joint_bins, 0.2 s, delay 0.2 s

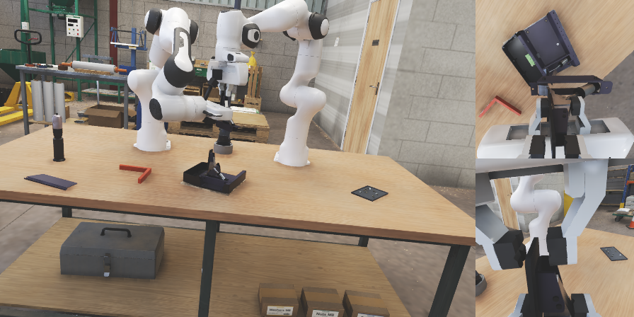R joints 41 27 -26 110 81 113 -136, 484 3 311, -64 76 -2, 76 64 -5, 27. L joints 51 -1 -9 115 -3 66 -6, 475 -1 369, 4 3 -100, 76 65 4, 16. Camera 1781 46 527, -95 2 -30, -1 99 10

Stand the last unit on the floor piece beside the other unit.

128 128 128 128 128 128 128 1 128 128 128 128 130 128 127 0
